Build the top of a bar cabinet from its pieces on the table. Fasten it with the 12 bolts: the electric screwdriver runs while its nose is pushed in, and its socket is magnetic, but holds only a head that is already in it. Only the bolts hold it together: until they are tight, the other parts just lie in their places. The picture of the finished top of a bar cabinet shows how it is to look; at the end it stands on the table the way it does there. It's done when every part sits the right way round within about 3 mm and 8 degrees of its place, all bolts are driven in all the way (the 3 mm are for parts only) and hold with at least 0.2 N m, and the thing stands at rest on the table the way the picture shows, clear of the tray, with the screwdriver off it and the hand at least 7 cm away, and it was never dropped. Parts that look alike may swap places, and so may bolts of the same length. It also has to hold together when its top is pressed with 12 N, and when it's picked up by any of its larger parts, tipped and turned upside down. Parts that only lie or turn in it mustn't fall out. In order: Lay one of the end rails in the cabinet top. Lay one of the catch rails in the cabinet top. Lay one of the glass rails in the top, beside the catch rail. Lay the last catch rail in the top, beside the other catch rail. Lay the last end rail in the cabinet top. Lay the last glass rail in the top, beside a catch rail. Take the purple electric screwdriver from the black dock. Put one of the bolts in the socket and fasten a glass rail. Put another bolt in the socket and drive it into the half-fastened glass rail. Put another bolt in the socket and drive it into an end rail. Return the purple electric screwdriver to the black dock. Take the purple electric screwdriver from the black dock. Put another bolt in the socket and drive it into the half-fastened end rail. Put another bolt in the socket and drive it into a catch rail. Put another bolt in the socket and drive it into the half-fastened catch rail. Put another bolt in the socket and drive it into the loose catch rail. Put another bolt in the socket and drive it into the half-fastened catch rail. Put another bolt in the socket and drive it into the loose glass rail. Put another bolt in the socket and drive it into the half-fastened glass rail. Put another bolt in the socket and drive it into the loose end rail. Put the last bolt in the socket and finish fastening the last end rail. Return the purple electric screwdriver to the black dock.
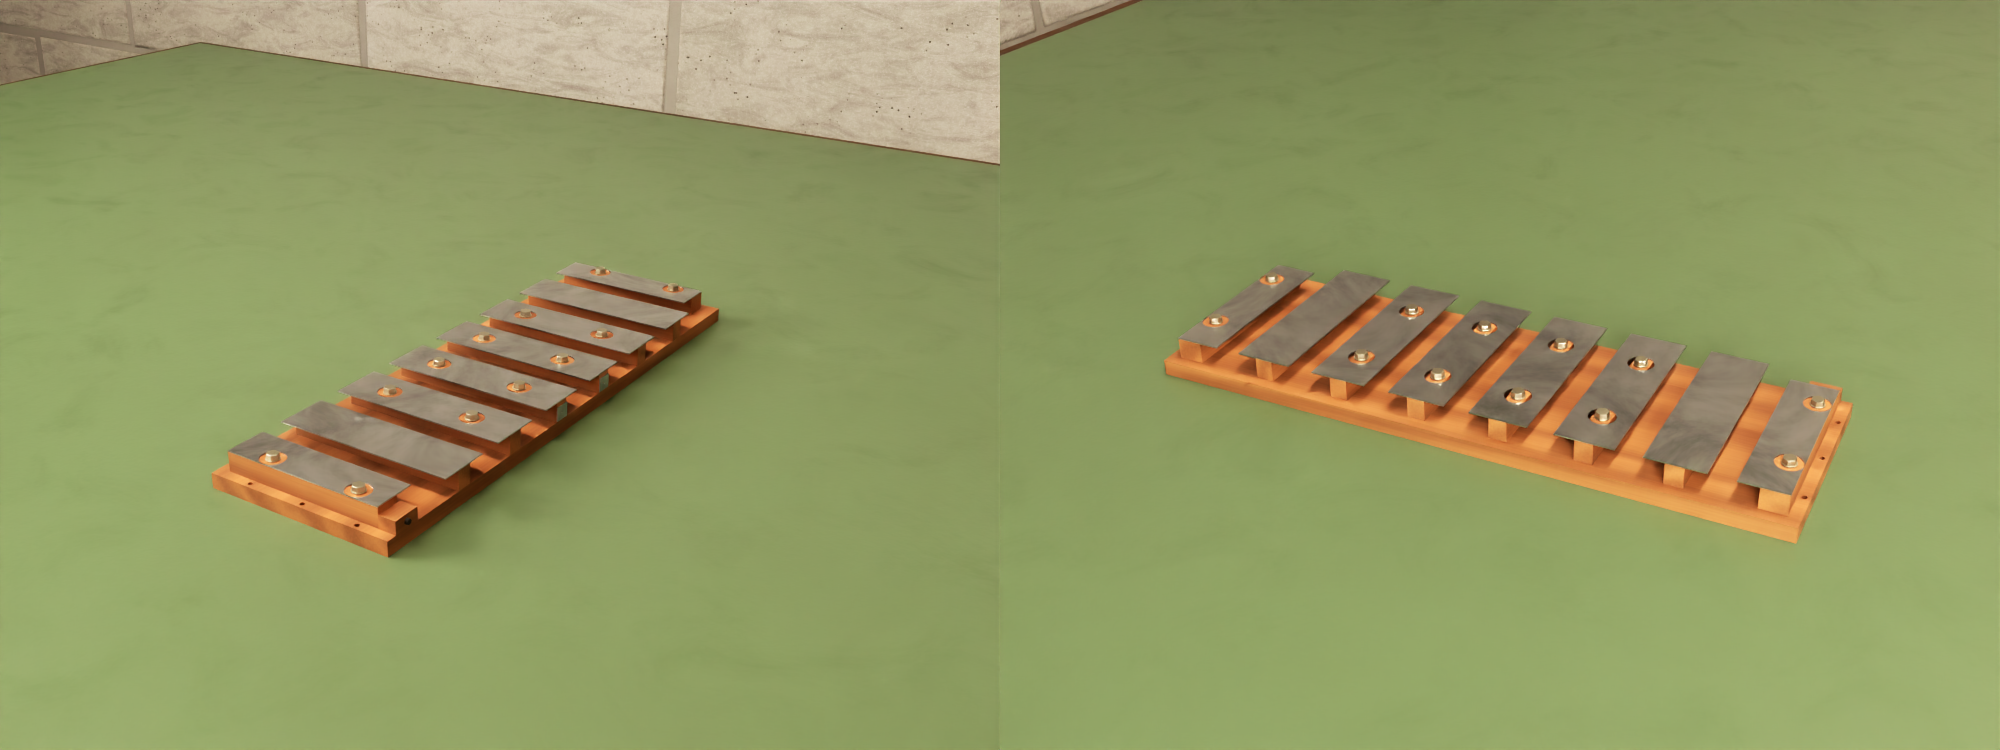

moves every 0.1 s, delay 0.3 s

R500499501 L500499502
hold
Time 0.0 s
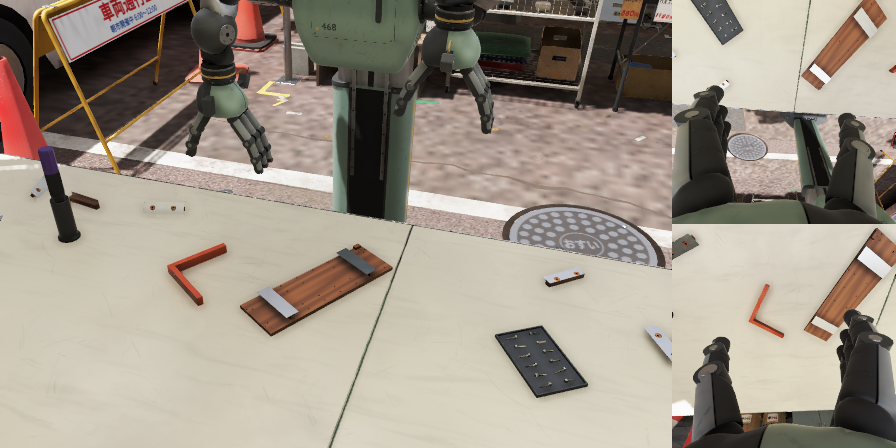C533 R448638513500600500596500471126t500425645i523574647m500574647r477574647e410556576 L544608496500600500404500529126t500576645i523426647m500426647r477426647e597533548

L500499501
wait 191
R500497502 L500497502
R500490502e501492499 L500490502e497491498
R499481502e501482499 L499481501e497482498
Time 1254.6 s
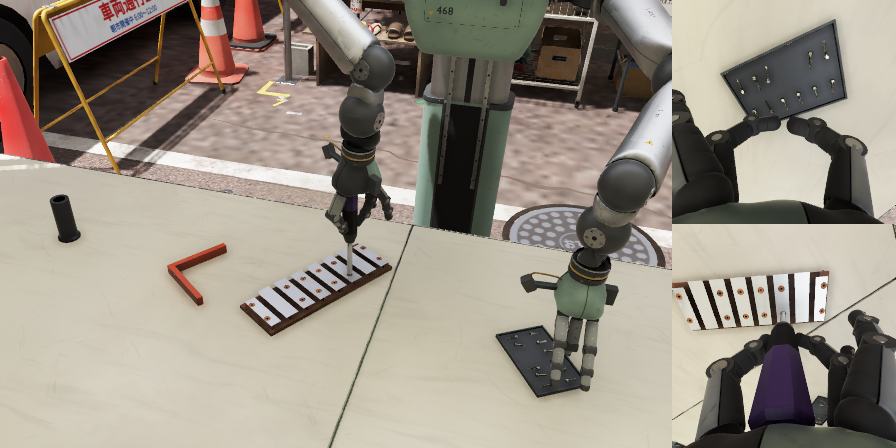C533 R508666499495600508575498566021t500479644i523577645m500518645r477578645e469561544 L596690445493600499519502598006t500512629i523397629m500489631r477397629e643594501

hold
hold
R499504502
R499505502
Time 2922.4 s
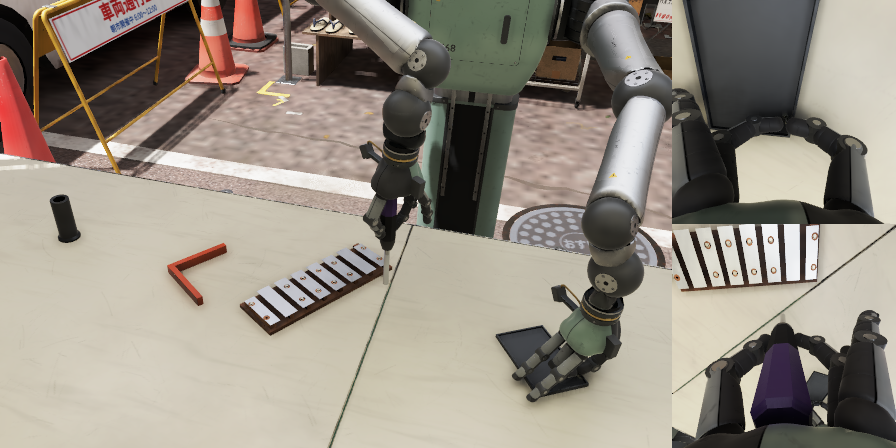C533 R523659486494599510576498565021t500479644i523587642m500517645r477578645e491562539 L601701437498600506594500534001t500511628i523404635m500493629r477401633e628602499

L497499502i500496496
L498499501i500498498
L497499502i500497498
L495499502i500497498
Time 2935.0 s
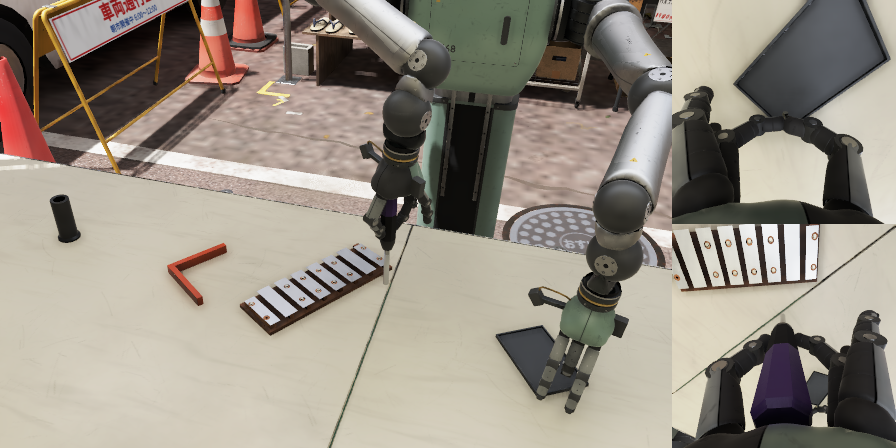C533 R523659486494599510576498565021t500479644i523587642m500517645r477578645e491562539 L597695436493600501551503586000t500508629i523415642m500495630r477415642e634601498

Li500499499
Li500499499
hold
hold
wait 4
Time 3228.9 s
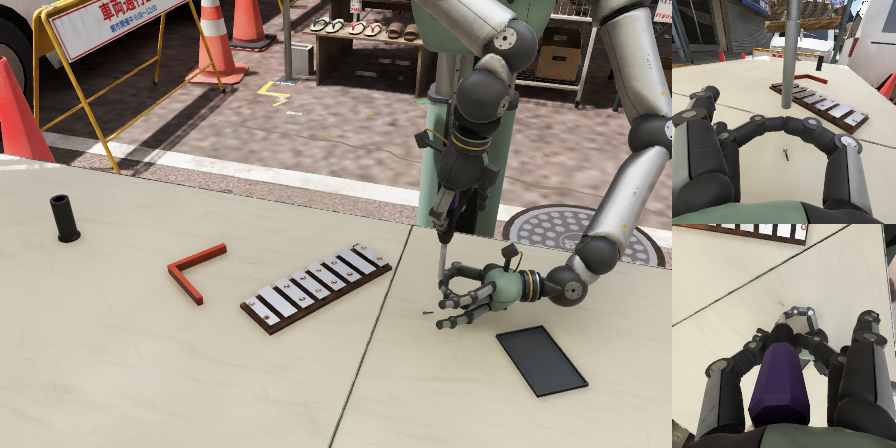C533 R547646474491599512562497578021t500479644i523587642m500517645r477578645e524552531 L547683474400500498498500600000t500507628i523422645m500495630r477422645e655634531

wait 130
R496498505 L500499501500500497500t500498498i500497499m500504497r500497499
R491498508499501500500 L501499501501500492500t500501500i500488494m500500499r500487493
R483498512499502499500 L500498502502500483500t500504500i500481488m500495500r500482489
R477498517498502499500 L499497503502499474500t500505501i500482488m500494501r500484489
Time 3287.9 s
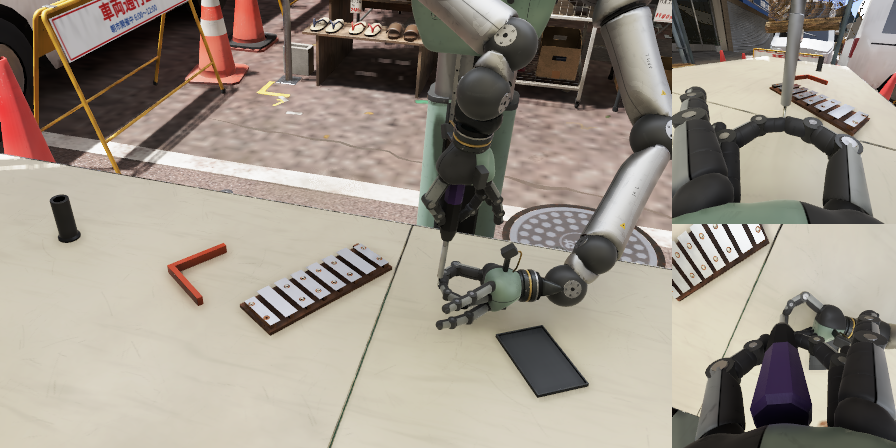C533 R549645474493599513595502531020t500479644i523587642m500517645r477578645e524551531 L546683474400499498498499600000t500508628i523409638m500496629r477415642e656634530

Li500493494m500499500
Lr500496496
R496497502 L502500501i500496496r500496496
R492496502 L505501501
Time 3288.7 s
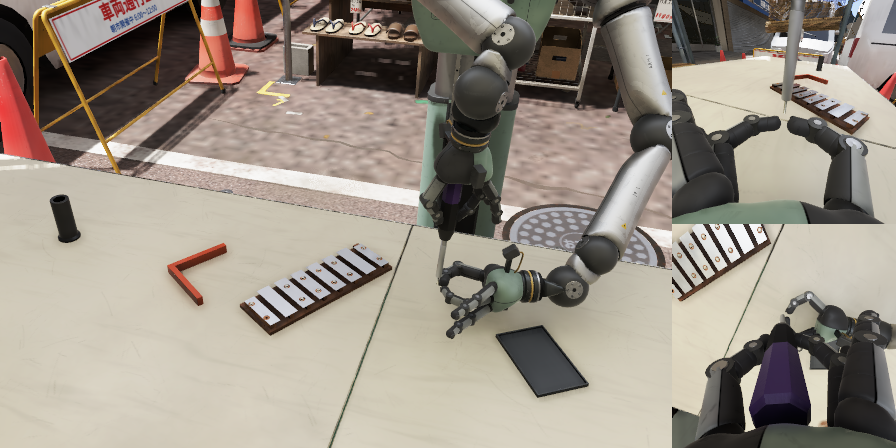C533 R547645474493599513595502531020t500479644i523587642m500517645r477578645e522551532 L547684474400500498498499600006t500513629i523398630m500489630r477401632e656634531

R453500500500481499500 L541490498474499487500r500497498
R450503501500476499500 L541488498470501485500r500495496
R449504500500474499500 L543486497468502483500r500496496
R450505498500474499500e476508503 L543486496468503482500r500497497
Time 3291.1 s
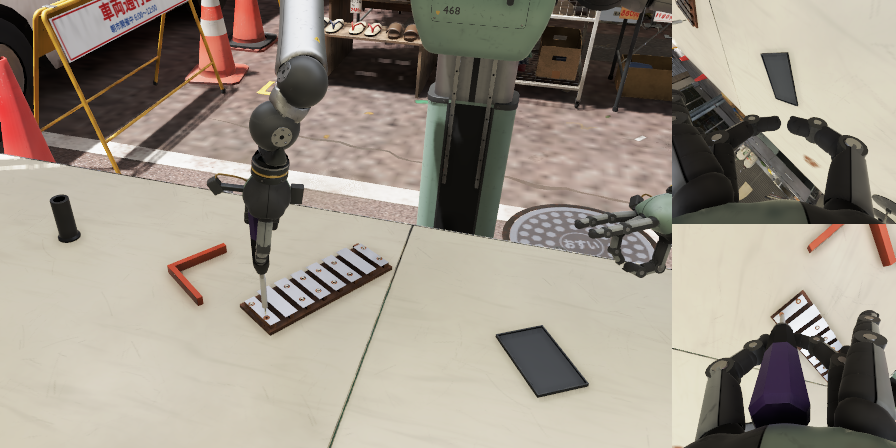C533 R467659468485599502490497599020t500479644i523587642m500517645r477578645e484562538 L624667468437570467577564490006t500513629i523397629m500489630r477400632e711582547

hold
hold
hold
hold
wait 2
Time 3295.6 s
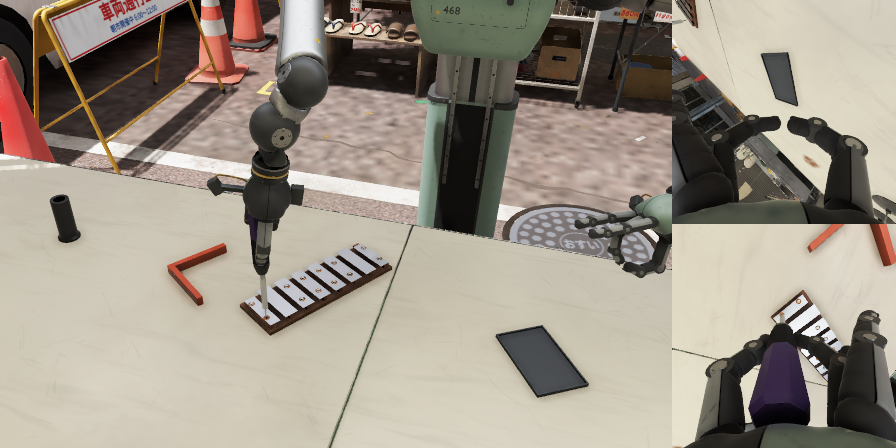C533 R467659468485599502490497599020t500479644i523587642m500517645r477578645e484562538 L624667468437570467576564490006t500513629i523397629m500489630r477400632e711582547

hold
hold
hold
hold
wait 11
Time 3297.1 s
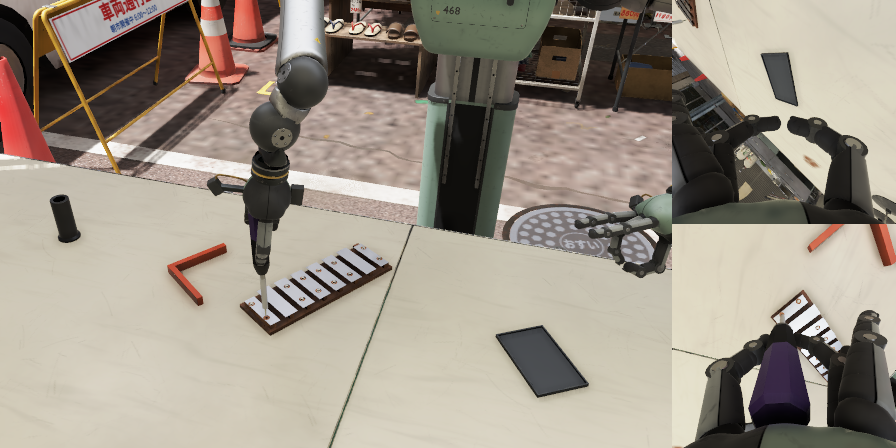C533 R467659468485599502490497599020t500479644i523587642m500517645r477578645e484562538 L624667468437570467576564490006t500513629i523397629m500489630r477400632e711582547

hold
hold
hold
hold
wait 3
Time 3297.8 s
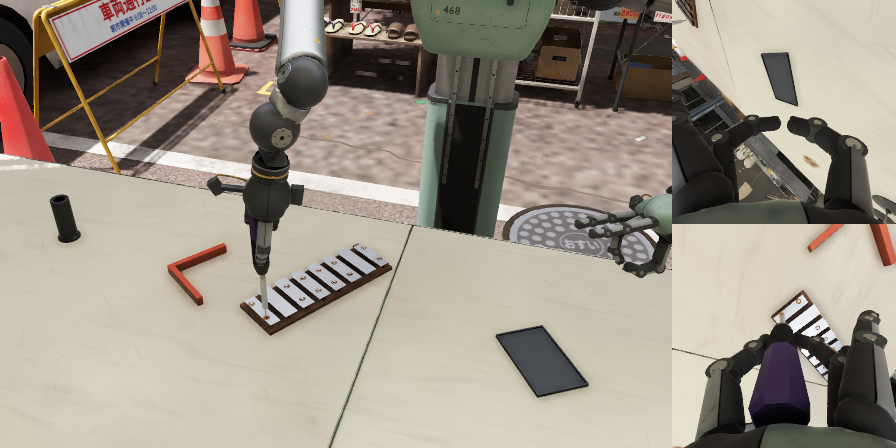C533 R467659468485599502490497599020t500479644i523587642m500517645r477578645e484562538 L624667468437570467576564490006t500513629i523397629m500489630r477400632e711582547

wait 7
R500499502
R501500501
R501501501
R500501502
R500501502
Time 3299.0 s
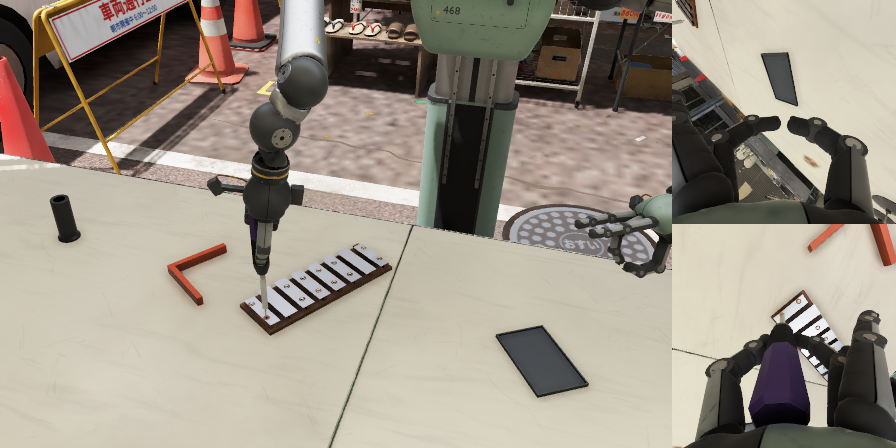C533 R468659467485599502490497599020t500479644i523587642m500517645r477578645e484562537 L623667468437570467577564490006t500513629i523397629m500489630r477400632e711582547

R500501502
R500500502
R500500502
R500500502
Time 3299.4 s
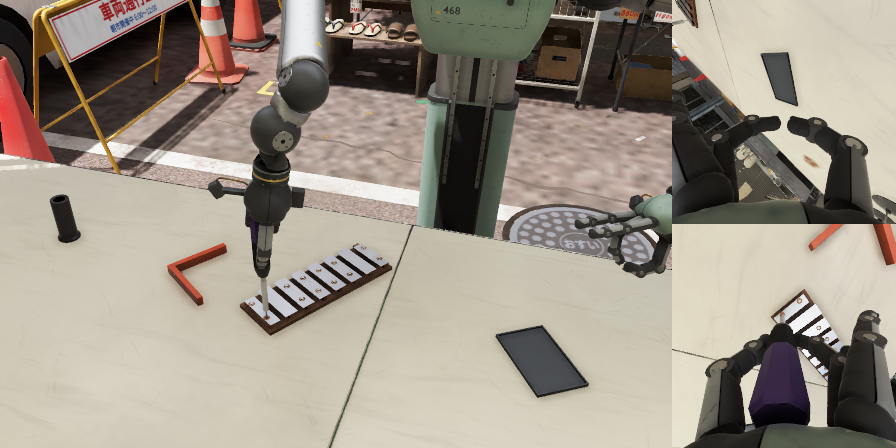C533 R468661467485599502490497599020t500479644i523587642m500517645r477578645e484563537 L624667468437570467576564490006t500513629i523397629m500489630r477400632e711582547

R500501503
R499502503
R499503502
R500503502
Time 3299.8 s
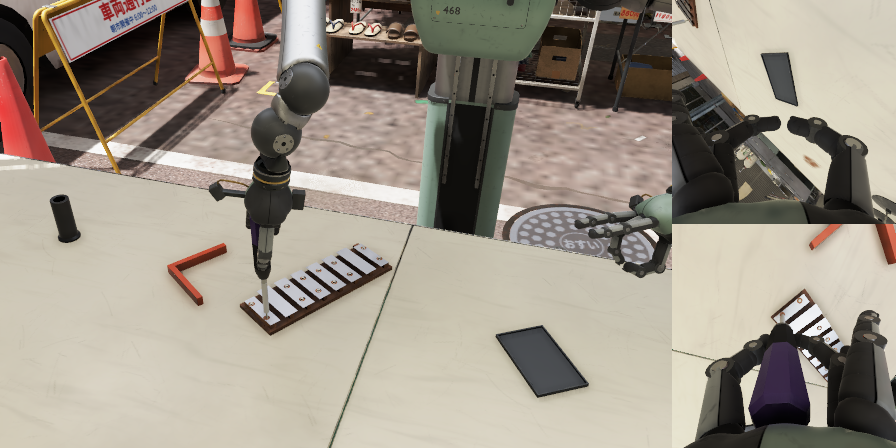C533 R468662467485599502490497599020t500479644i523587642m500517645r477578645e484564537 L624667468437570467576564490006t500513629i523397629m500489630r477400632e711582547

R500502503
R499502503e503510498
R500498502e504503498
hold
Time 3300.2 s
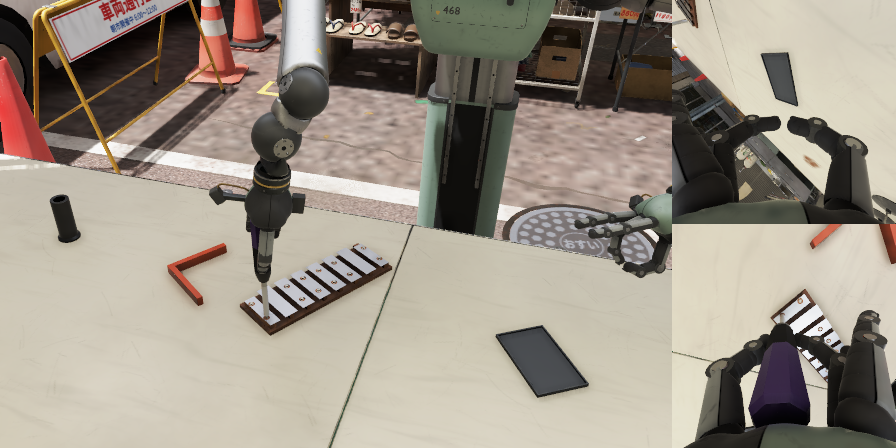C533 R468663467485599502490497599020t500479644i523587642m500517645r477578645e484565537 L624667468437570467576564490006t500513629i523397629m500489630r477400632e711582547

hold
hold
hold
hold
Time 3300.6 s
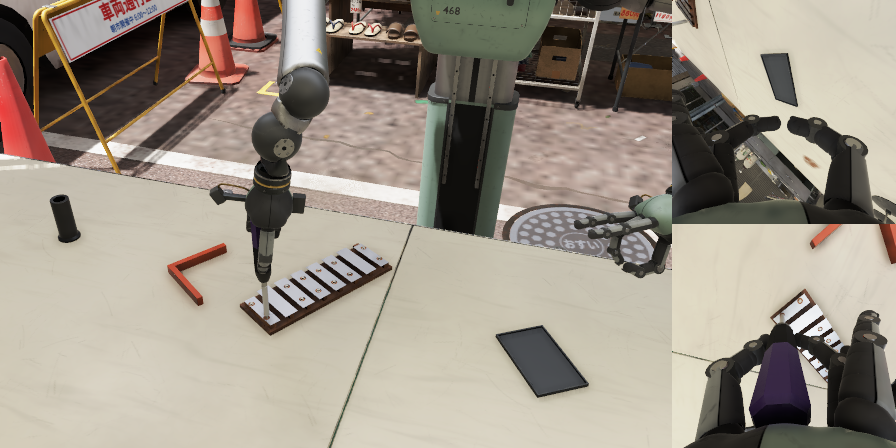C533 R468663467485599502490497599020t500479644i523587642m500517645r477578645e485565537 L623667468437570467576564490006t500513629i523397629m500489630r477400632e711582547

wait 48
R499501503
R499504503
R500506503
R500506503
R499504503
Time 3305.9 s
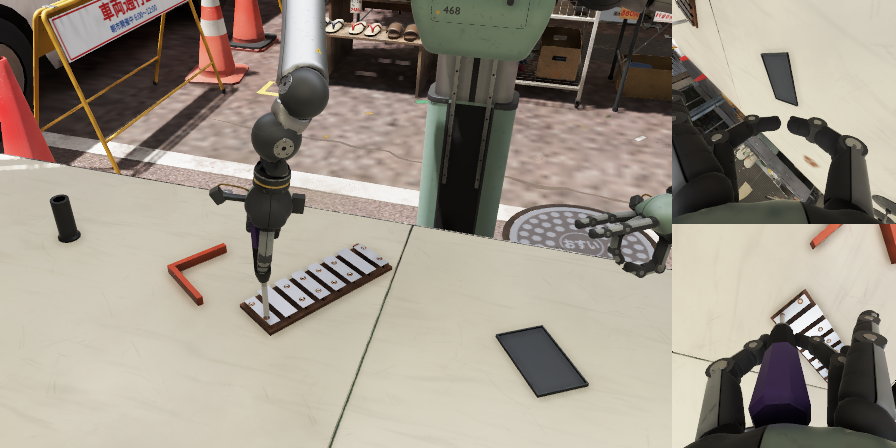C533 R468663467485599501490497599020t500479644i523587642m500517645r477578645e484565537 L624667468437570467576564490006t500513629i523397629m500489630r477400632e711582547

R499504503
R499505503
hold
R500504504
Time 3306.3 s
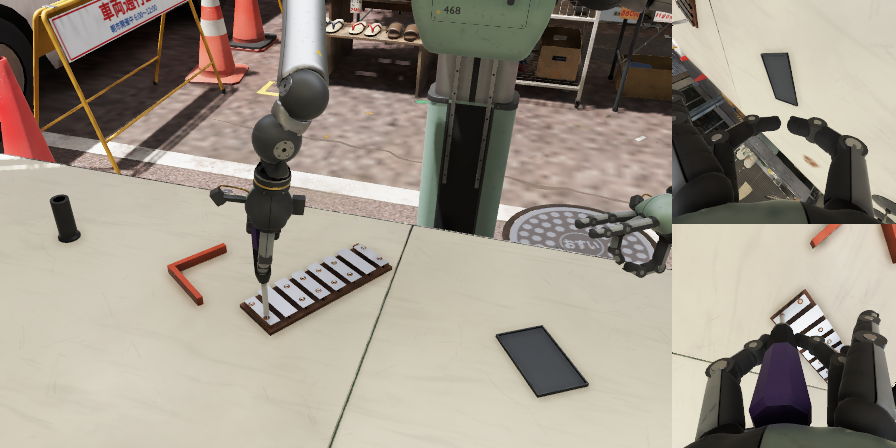C533 R468664468485599501490497599020t500479644i523587642m500517645r477578645e484566537 L624667468437570467576564490006t500513629i523397629m500489630r477400632e711582547

hold
R499505503
hold
hold
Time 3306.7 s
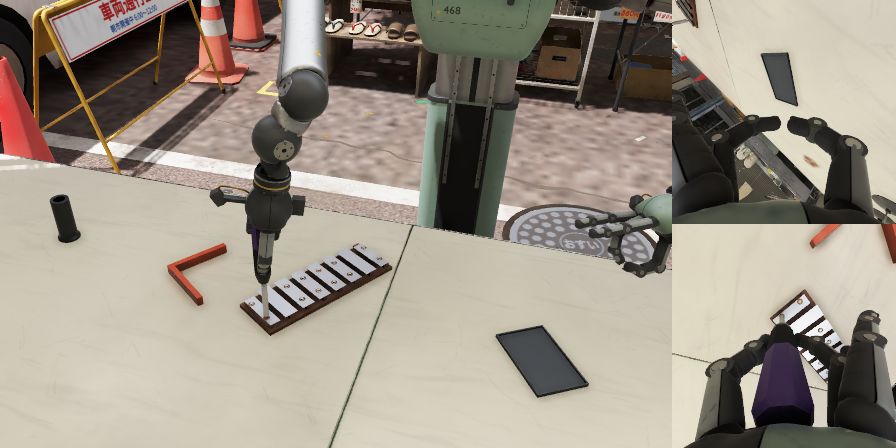C533 R468664468485599501490497599020t500479644i523587642m500517645r477578645e484566537 L624667468437570467576564490006t500513629i523397629m500489630r477400632e711582547

hold
R500505503
hold
R500505503
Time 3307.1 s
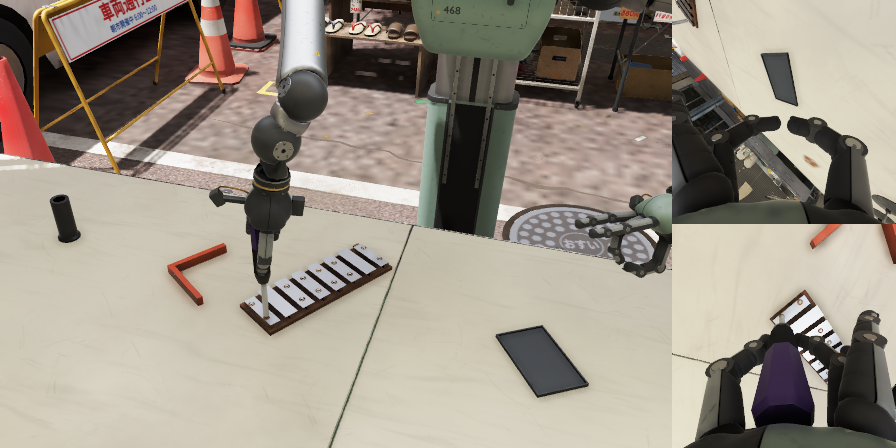C533 R468665468485599501490497599020t500480644i523587642m500517645r477578645e484566537 L624667468437570467576564490006t500513629i523397629m500489630r477400632e711582547

hold
hold
R500505503
hold
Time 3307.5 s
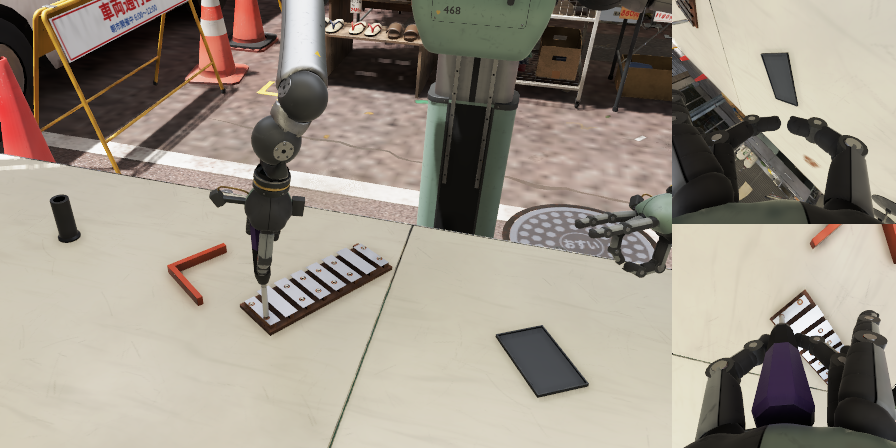C533 R468665468485599501490497599020t500480644i523587642m500517645r477578645e484566537 L624667468437570467576564490006t500513629i523397629m500489630r477400632e711582547

R500505503
hold
hold
R500505502
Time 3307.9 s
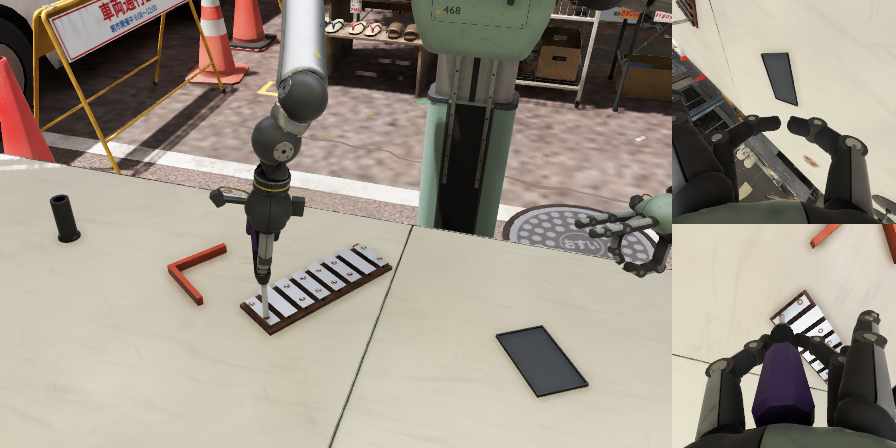C533 R468665468485599501490497599020t500480644i523587642m500517645r477578645e484566537 L624667468437570467576564490006t500513629i523397629m500489630r477400632e711582547

hold
R500505503
hold
Re502513499
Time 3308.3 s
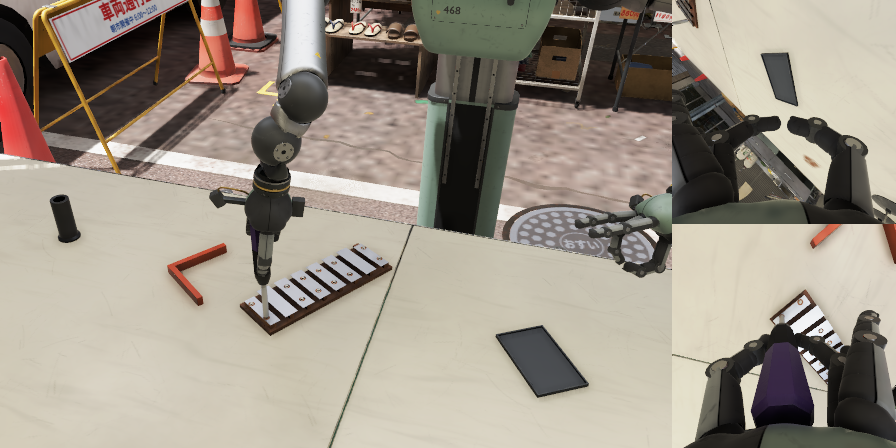C533 R468665468485599501490497599020t500480644i523587642m500517645r477578645e484566537 L624667468437570467576564490006t500513629i523397629m500489630r477400632e711582547

Rm500467481
Rt500522491
hold
R500505503
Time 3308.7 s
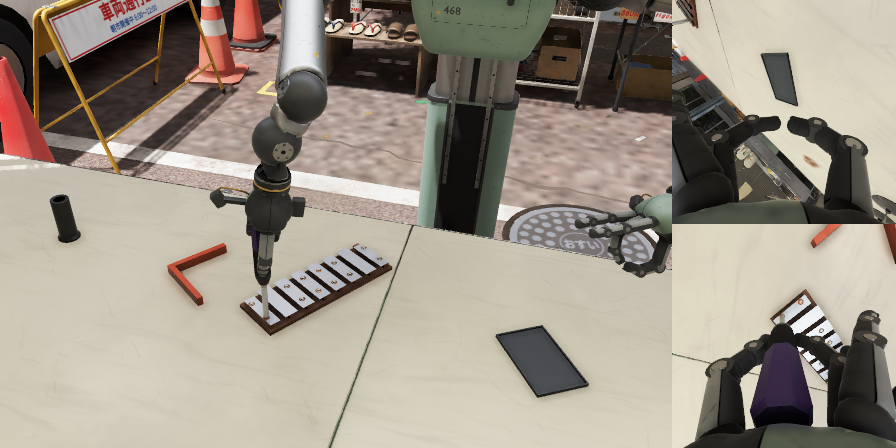C533 R468665468485599501490497599020t500480644i523587642m500517644r477578645e484568537 L624667468437570467576564490006t500513629i523397629m500489630r477400632e711583547

hold
hold
R499505503
hold
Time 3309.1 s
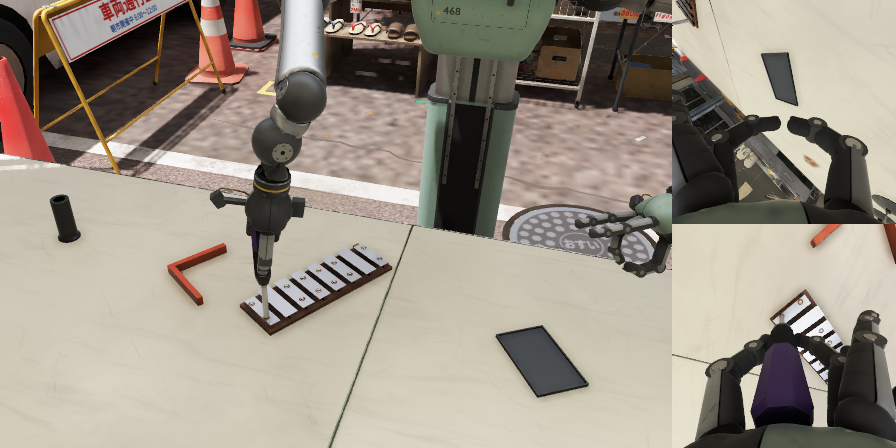C533 R468665468485599501490497599020t500479644i523587642m500517644r477578645e484568537 L624667468437570467576564490006t500513629i523397629m500489630r477400632e711583547

R500505503
hold
R500505503
hold
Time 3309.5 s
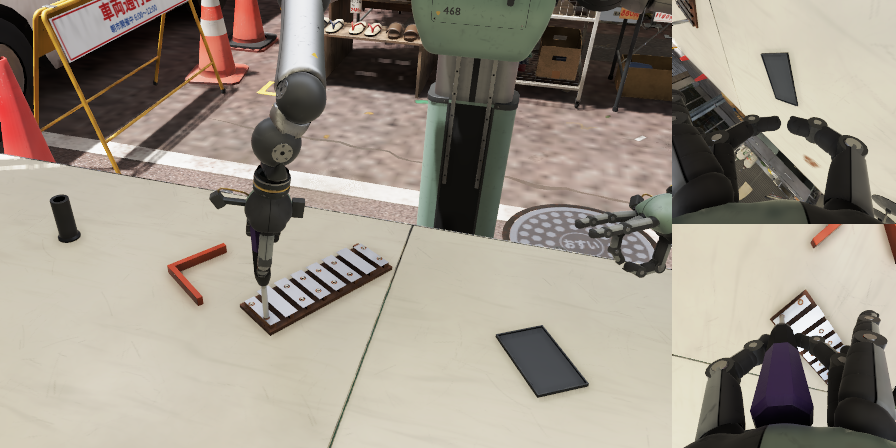C533 R468666468485599501490497599020t500479644i523587642m500517644r477578645e484569537 L624667468437570467576564490006t500513629i523397629m500489630r477400632e711583547

hold
hold
R499505503
hold
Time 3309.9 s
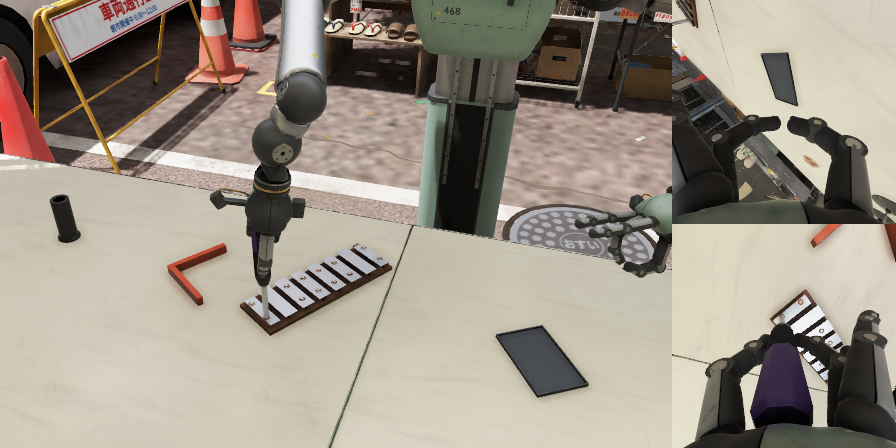C533 R468666468485599501490497599020t500479644i523587642m500517644r477578645e484569537 L624667468437570467576564490006t500513629i523397629m500489630r477400632e711583547

R500505504
hold
R500505503
hold
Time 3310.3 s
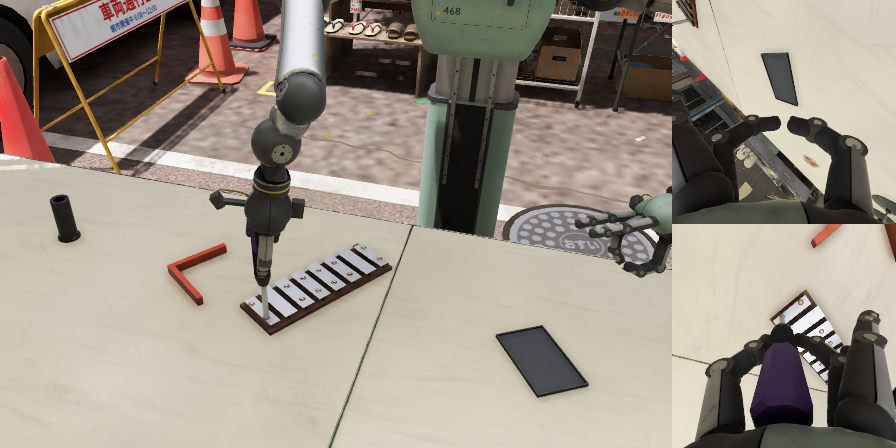C533 R468666468485599501490497599020t500479644i523587642m500517644r477578645e484569537 L624667468437570467576564490006t500513629i523397629m500489630r477400632e711583547

hold
hold
R499505503
hold
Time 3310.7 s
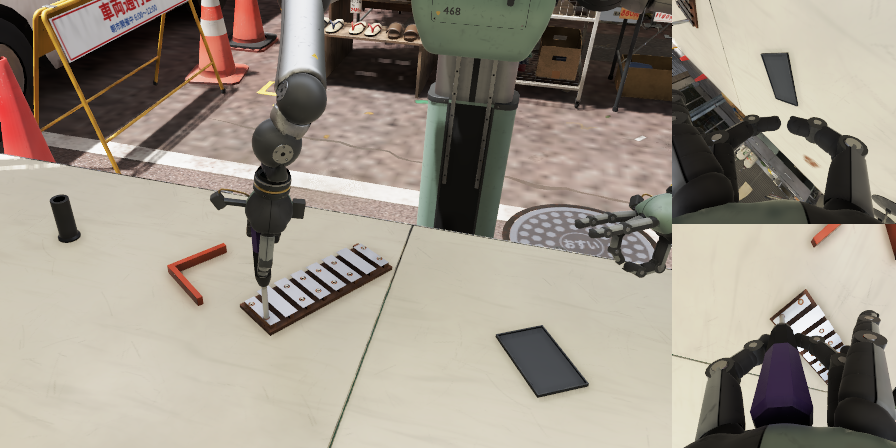C533 R468666468485599501490497599020t500479644i523587642m500517644r477578645e484569537 L624667468437570467576564490006t500513629i523397629m500489630r477400632e711583547

hold
R500505503
hold
R500505504
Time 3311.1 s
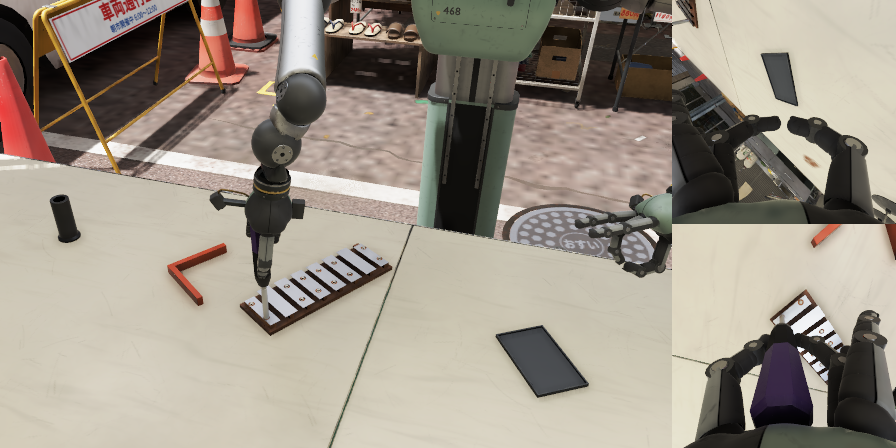C533 R468666468485599501490497599020t500479644i523587642m500517644r477578645e484569537 L624667468437570467576564490006t500513629i523397629m500489630r477400632e711583547

hold
hold
R499505503
hold
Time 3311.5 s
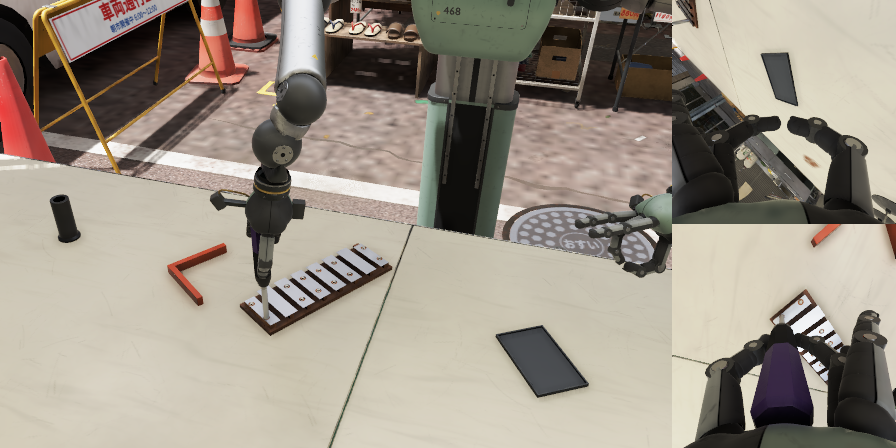C533 R468666468485599501490497599020t500479644i523587642m500517644r477578645e484569537 L624667468437570467576564490006t500513629i523397629m500489630r477400632e711583547

hold
hold
hold
R500505503
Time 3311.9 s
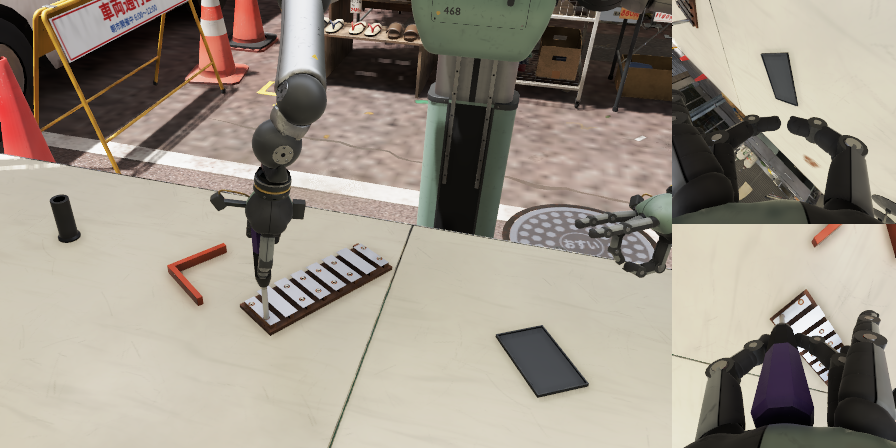C533 R468666468485599501490498599020t500479644i523587642m500517644r477578645e484569537 L624667468437570467576564490006t500513629i523397629m500489630r477400632e711583547

hold
hold
hold
hold
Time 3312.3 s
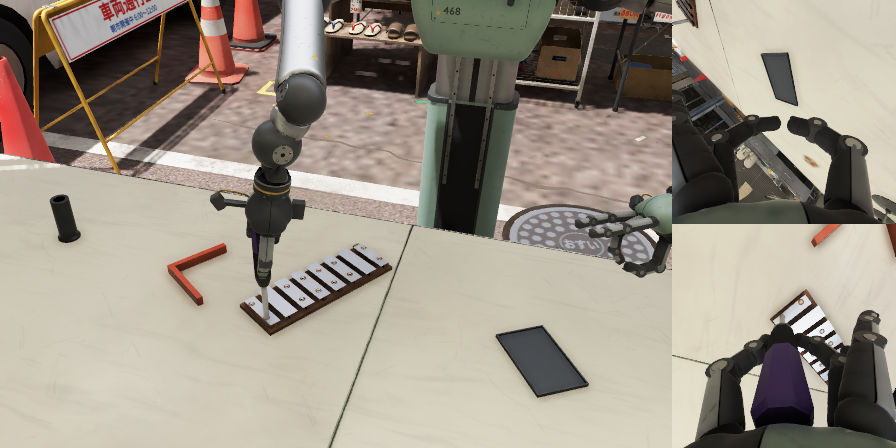C533 R468666468485599501490498599020t500479644i523587642m500517644r477578645e484569537 L624667468437570467576564490006t500513629i523397629m500489630r477400632e711583547

hold
hold
hold
hold
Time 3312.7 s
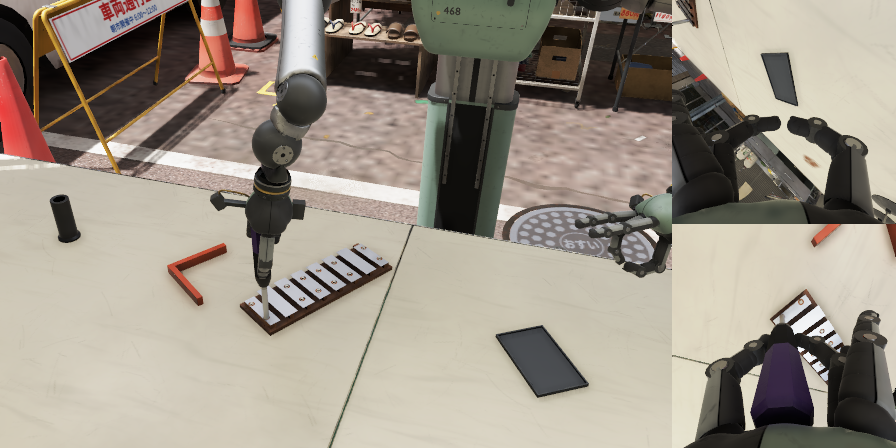C533 R468666468485599501490498599020t500479644i523587642m500517644r477578645e484569537 L624667468437570467576564490006t500513629i523397629m500489630r477400632e711583547

hold
hold
hold
hold
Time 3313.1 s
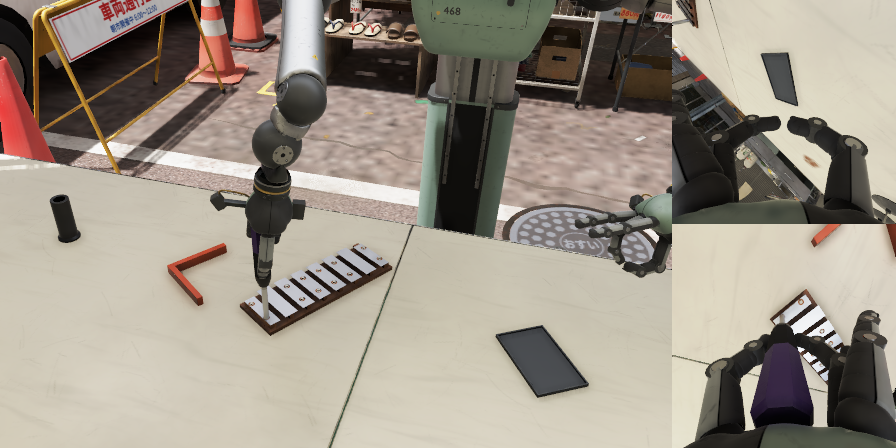C533 R468666468485599501490498599020t500479644i523587642m500517644r477578645e484569537 L624667468437570467576564490006t500513629i523397629m500489630r477400632e711583547

hold
hold
hold
hold
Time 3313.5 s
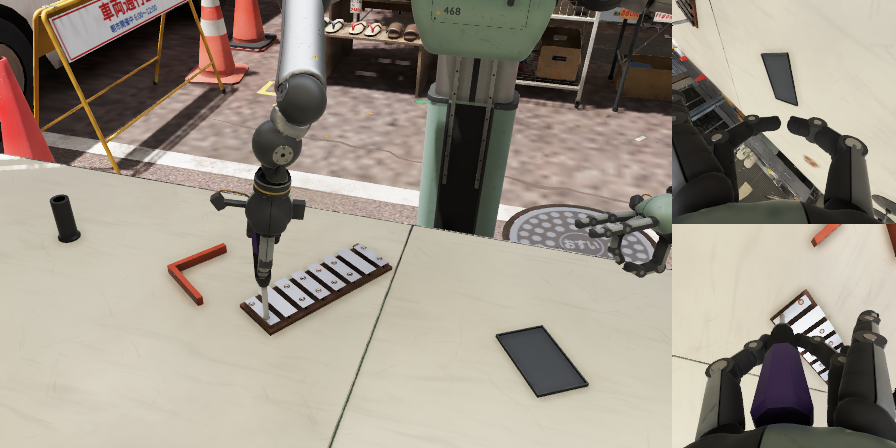C533 R468666468485599501490498599020t500479644i523587642m500517644r477578645e484569537 L624667468437570467576564490006t500513629i523397629m500489630r477400632e711583547

hold
hold
hold
hold
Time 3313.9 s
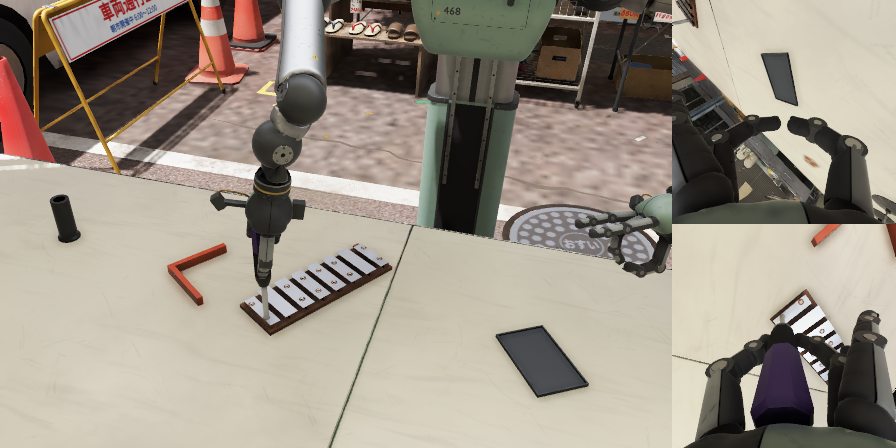C533 R468666468485599501490498599020t500479644i523587642m500517644r477578645e484569537 L624667468437570467576564490006t500513629i523397629m500489630r477400632e711583547

hold
hold
hold
R502504504500500503500
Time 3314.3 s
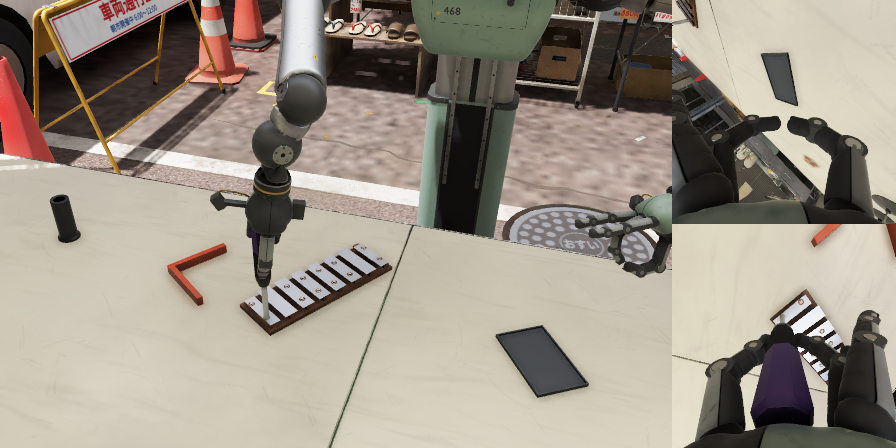C533 R468666468485599501490498599020t500479644i523587642m500517644r477578645e484569537 L624667468437570467576564490006t500513629i523397629m500489630r477400632e711583547

R509501506498500509500
R516500508496500513500
R520503509495500516500
R521506508495500518500
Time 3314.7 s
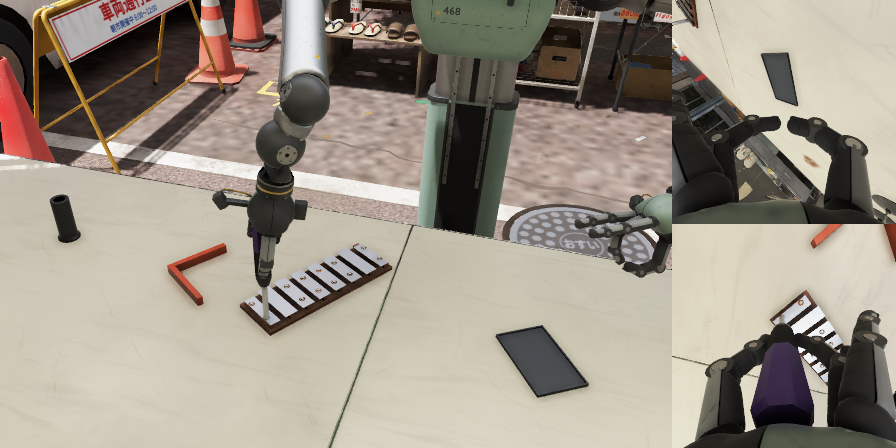C533 R469666468479598499490498600020t500479644i523587642m500517644r477578645e483567538 L623667468437570467576564490006t500513629i523397629m500489630r477400632e711583547

R520508507496500517500
R517507506497500514500
R509503505498500509500
R504500504499500505500
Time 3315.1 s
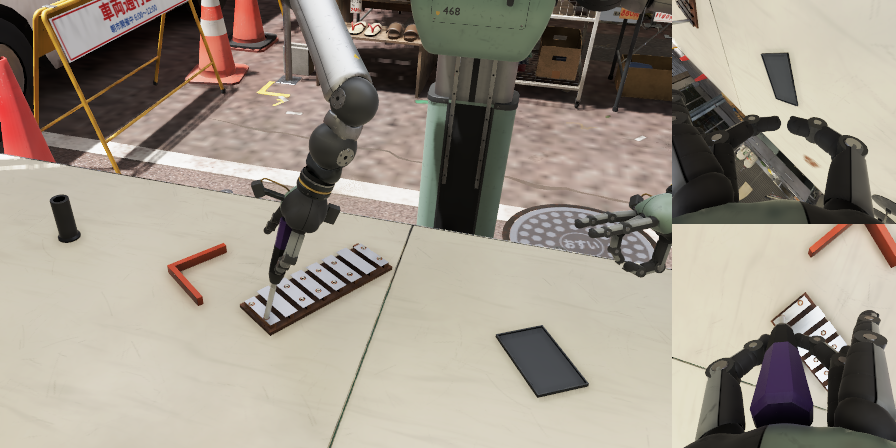C533 R477667470458591492490504599020t500479644i523587642m500517644r477578645e485565537 L624667468437570467576564490006t500513629i523397629m500489630r477400632e711583547

R501496503
R503491503499502499500
R508485504498504497500
R515481506498508495500
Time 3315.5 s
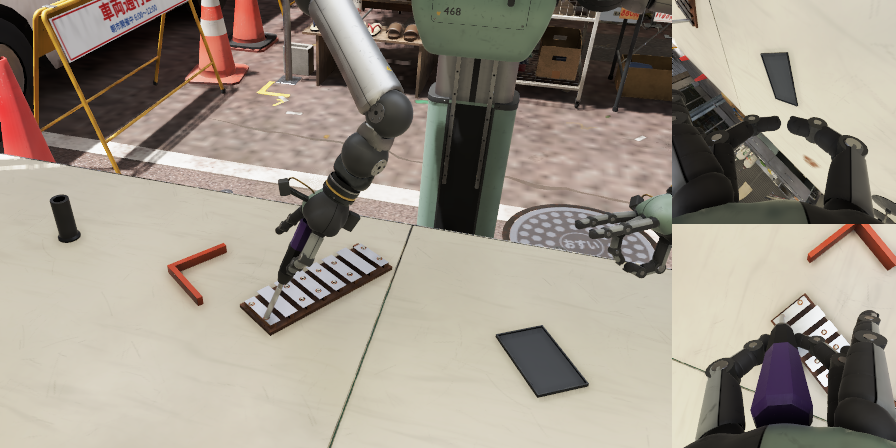C533 R480667472448585490489505599020t500479644i523587642m500517644r477578645e491566534 L623667468437570467577564490006t500513629i523397629m500489630r477400632e711583547

R523478509497513492500
R530477510496518489500e505482500
R534477509496521488500e512476499
R536477510497523488500e515474499
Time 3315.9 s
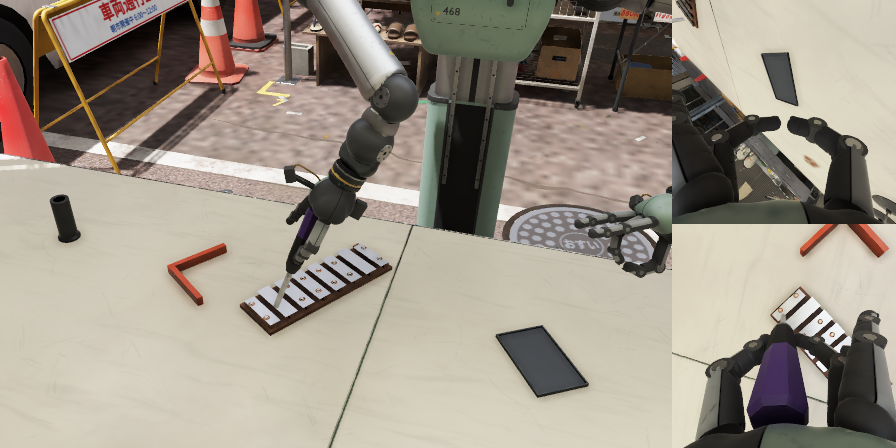C533 R487660474454588493502509600020t500479644i523587642m500517644r477578645e490562535 L624667468437570467576564490006t500513629i523397629m500489630r477400632e711583547

R536478512498524488500e513475501
R537478513499524488500e510479502
R537478514500525489500e508484502
R535479513501524490500m500467482e508485502
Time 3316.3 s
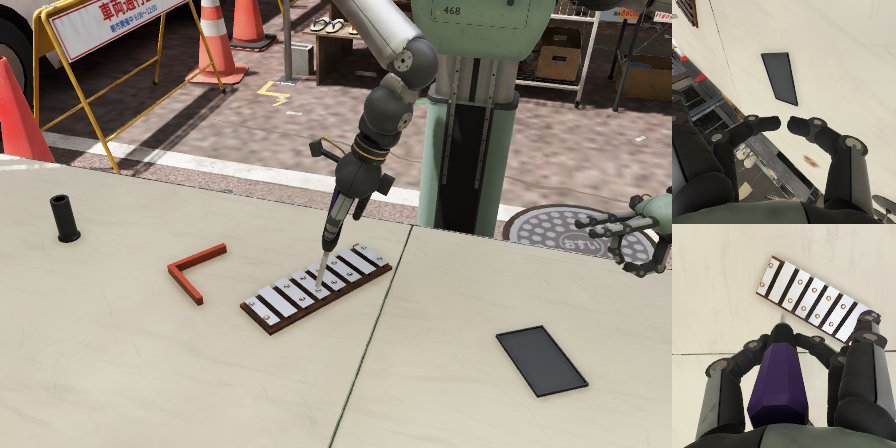C533 R503651478469595502537510592020t500479644i523587642m500517644r477578645e494550536 L624667468437570467576564490006t500513629i523397629m500489630r477400632e711582547

R530481511502520491500e507487502
R524483509502516493500e506490502
R516487506501511495500
R510492505501507497500e505496500
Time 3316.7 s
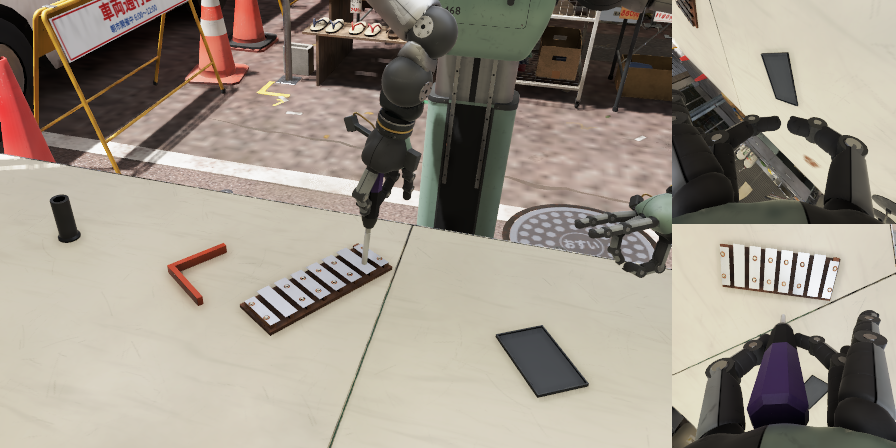C533 R518643484486598511568502574020t500479644i523587642m500517644r477578645e496543537 L624667468437570467576564490006t500513629i523397629m500489630r477400632e711582547

hold
R500498502
hold
Rt500523490
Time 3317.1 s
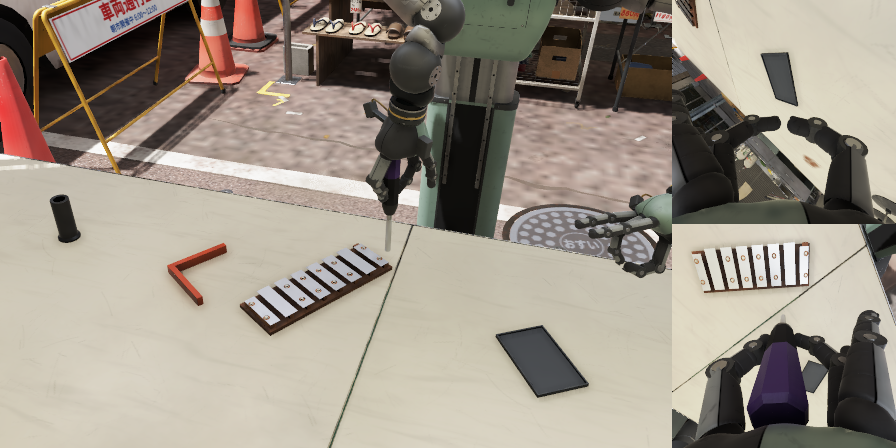C533 R524639485492599513576497565020t500479644i523587642m500517644r477578645e497541538 L624667468437570467576564490006t500513629i523397629m500489630r477400632e711583547

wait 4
R499495502 L499495501
R499488502e503491498 L499489501e499491498
R500480502e503483498 L500481502e498482498
R500475502e503477497 L500475502e498477498
R499472502e503474498 L500472502e498474498
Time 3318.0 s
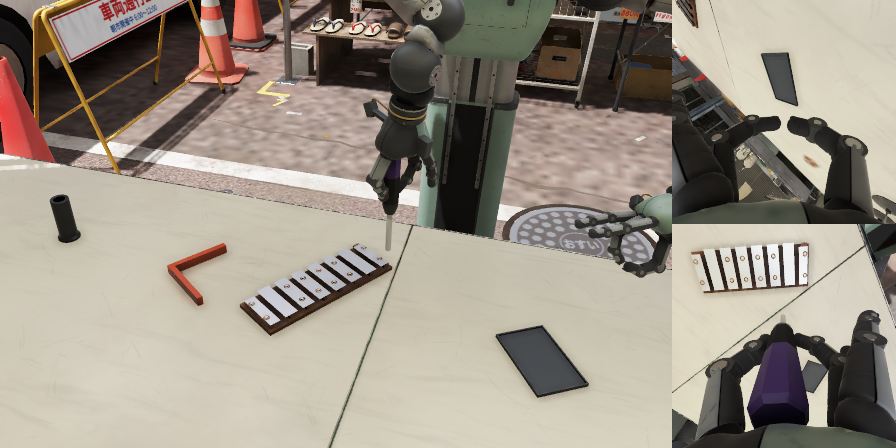C533 R524639485492599514575497566020t500479644i523587642m500517644r477578645e497540538 L623666468437570467576564490006t500513629i523397629m500489630r477400632e711582547

R499469502e503471498 L499469501e498471498
R500467501e503469497 L499467501e498470498
R500468501e502470496 L499469502e498471498
R499470502e501471495 L499471501e497473498
